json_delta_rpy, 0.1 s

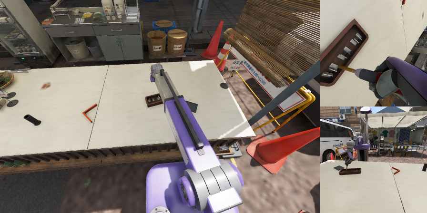R 829 102 928, 48 -57 -66, 22 81 -54, 2, tips 15 41 119, 21 63 123, 4 54 121, -13 55 120, -28 57 107. Base. Head -5 54. Camera 30 165 1653, 58 -5 -81, -9 -100 0

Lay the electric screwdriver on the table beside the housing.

{"arm": {"position": {"x": 0.0, "y": 0.3, "z": 1.5}, "rotation": {"roll": 0.0, "pitch": 0.2, "yaw": -0.2}, "grip": 0.00}}
